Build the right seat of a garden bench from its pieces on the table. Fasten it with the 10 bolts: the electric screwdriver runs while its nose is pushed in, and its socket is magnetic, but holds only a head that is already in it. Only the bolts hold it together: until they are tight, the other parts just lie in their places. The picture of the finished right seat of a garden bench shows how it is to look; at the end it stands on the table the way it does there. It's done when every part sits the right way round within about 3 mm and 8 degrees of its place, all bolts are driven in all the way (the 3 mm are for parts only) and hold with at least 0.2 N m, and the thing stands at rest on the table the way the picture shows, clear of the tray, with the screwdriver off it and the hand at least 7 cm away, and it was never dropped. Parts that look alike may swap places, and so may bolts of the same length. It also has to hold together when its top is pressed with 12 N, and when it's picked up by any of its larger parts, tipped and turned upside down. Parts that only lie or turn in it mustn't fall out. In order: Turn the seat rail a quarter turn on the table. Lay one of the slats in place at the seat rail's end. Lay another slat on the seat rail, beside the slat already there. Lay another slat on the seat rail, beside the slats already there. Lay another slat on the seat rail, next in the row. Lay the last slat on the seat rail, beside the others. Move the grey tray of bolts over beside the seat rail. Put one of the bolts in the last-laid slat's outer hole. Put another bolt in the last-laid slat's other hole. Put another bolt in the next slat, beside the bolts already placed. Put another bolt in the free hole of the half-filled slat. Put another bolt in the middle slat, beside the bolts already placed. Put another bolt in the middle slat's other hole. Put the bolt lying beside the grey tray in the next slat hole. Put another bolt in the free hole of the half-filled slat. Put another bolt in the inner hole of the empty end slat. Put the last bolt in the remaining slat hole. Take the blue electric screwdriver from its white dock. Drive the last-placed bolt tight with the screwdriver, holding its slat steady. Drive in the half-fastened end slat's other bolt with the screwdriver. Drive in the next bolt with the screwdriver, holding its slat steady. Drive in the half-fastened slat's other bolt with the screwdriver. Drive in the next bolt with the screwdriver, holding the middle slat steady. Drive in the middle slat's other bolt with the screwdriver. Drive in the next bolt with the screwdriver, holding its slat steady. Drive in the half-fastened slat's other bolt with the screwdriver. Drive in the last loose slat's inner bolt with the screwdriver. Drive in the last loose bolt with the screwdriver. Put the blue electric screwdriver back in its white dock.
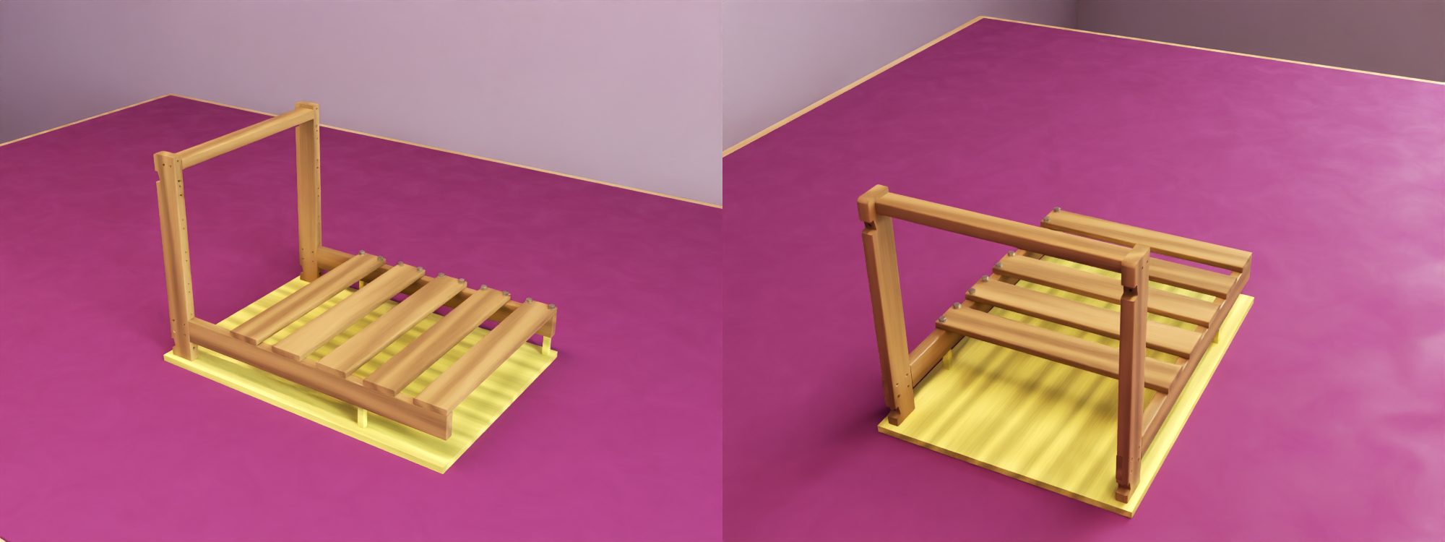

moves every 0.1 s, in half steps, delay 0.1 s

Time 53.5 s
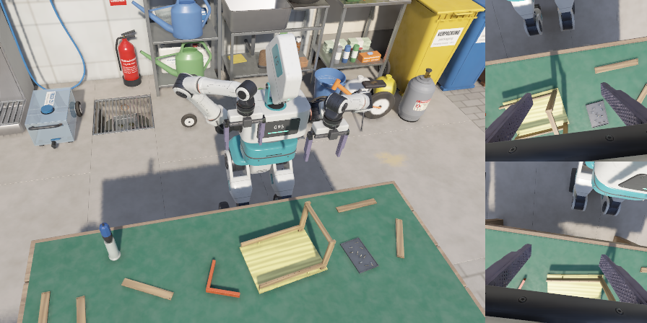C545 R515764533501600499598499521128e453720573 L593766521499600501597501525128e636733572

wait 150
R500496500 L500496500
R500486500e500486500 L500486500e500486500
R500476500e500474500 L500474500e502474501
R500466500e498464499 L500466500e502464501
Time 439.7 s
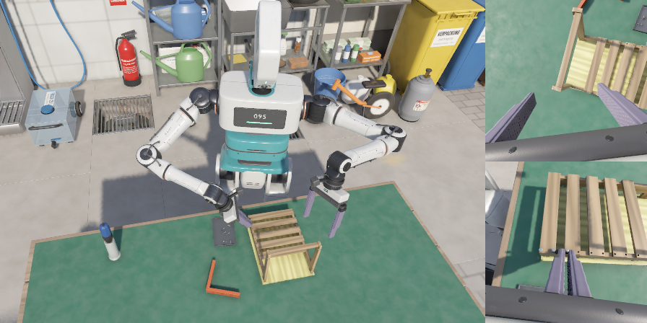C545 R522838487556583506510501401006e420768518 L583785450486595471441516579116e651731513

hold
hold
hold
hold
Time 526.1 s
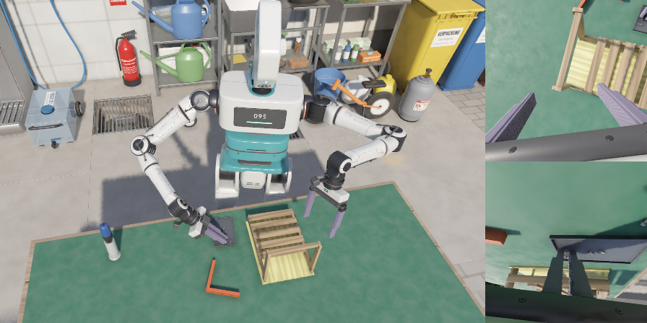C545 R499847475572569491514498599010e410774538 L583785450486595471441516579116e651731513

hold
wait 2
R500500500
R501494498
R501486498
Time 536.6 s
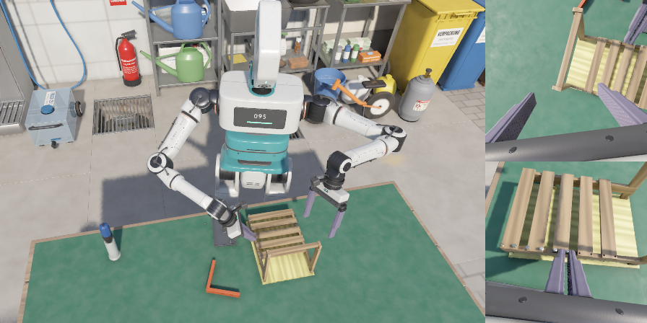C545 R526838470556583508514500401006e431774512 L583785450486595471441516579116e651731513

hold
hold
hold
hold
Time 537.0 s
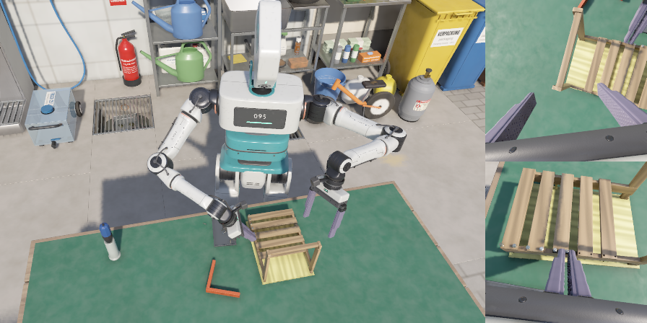C545 R526838470555583508514500401006e431774512 L583785450486595471441516579116e651731513

hold
hold
hold
hold
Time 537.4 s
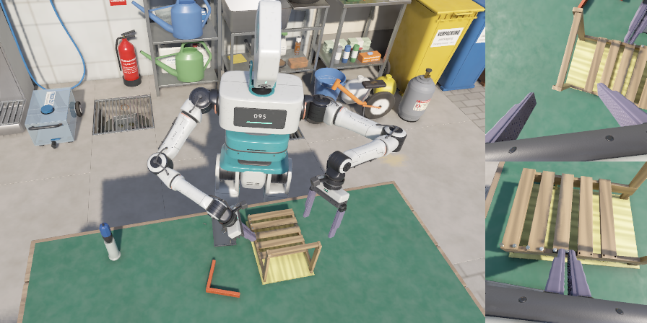C545 R526838470555583508515500401006e431774512 L583785450486595471441516579116e651731513

hold
hold
hold
hold
hold
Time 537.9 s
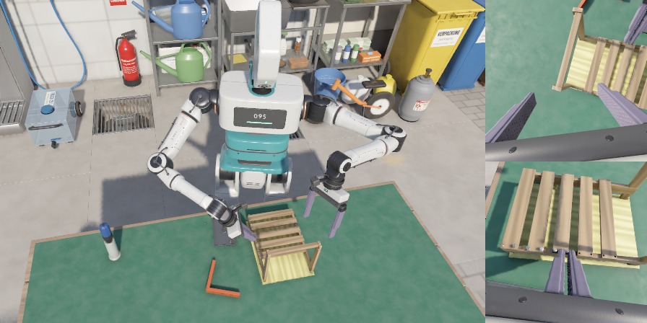C545 R526838470555583508515500401006e431774512 L583785450486595471441516579116e651731513

hold
hold
hold
hold
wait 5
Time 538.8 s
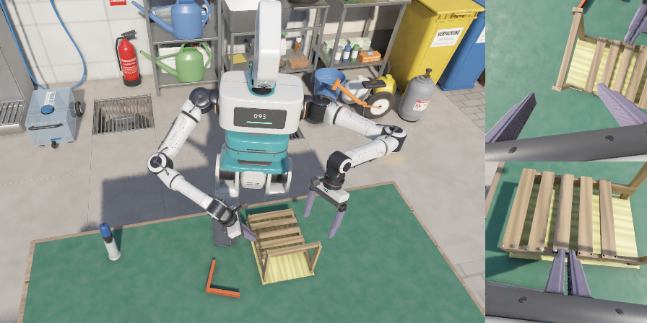C545 R526838470555583508515500401006e431774512 L583785450486595471441516579116e651731513

hold
hold
hold
hold
hold
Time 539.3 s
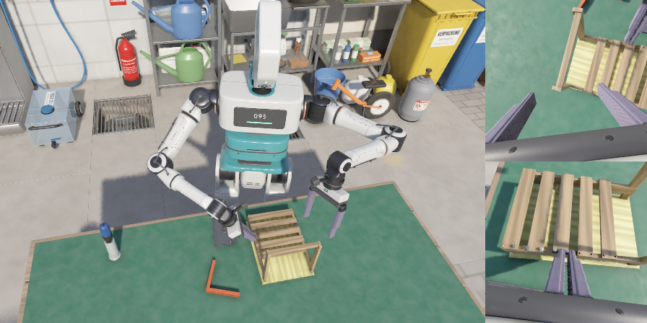C545 R526838470555583508515500401006e431774512 L583785450486595471441516579116e651731513

hold
hold
hold
hold
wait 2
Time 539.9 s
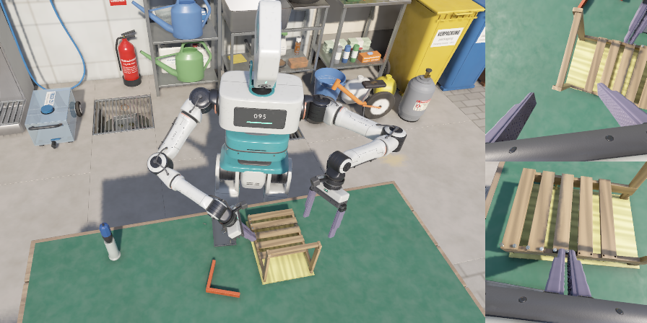C545 R526838470555583508515500401006e431774512 L583785450486595471441516579116e651731513

hold
hold
hold
hold
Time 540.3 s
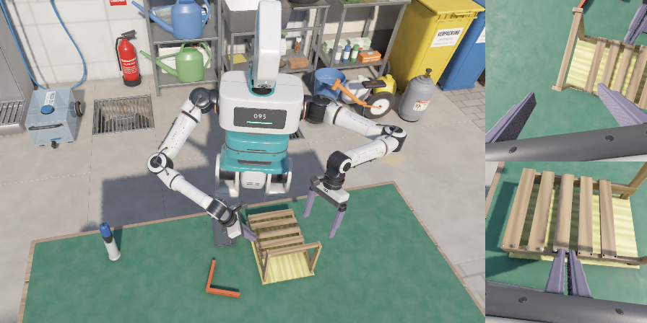C545 R526838470555583508515500401006e431774512 L583785450486595471441516579116e651731513

hold
hold
hold
hold
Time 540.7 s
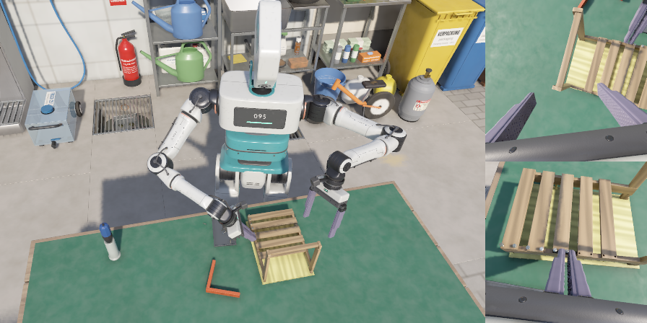C545 R526838470555583508515500401006e431774512 L583785450486595471441516579116e651731513

hold
hold
hold
hold
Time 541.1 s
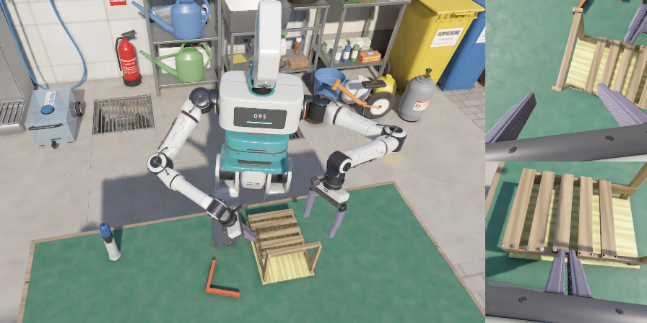C545 R526838470555583508515500401006e431774512 L583785450486595471441516579116e651731513

hold
hold
hold
hold
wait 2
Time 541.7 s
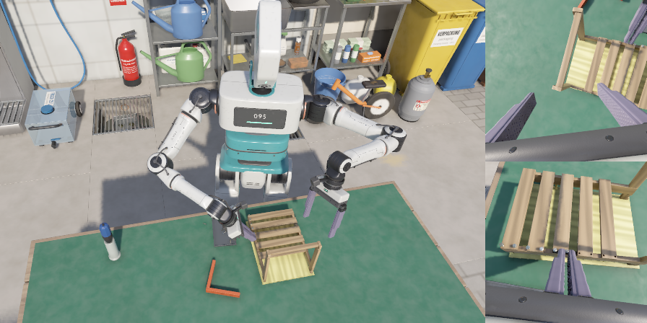C545 R526838470555583508515500401006e431774512 L583785450486595471441516579116e651731513

hold
hold
hold
hold
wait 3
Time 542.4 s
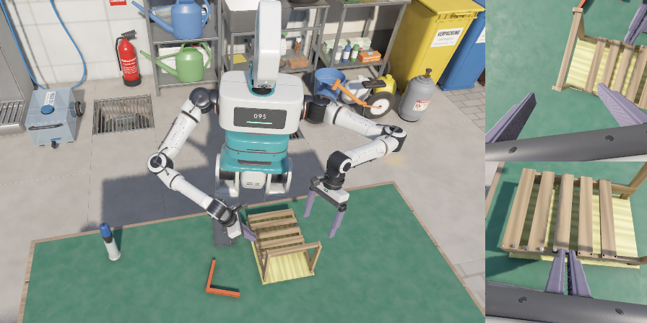C545 R526838470555583508515500401006e431774512 L583785450486595471441516579116e651731513

hold
hold
hold
hold
hold
